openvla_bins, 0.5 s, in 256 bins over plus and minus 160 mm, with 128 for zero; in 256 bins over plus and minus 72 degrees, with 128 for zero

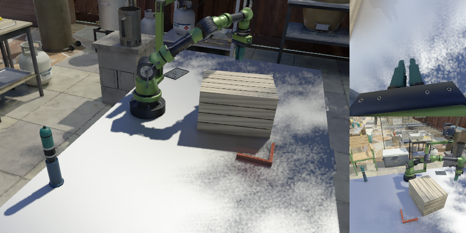R 339 -308 1634, -2 86 51, -59 -43 69, 13. Camera 745, 3 -86 -51

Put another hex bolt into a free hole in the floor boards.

67 115 196 129 98 110 36
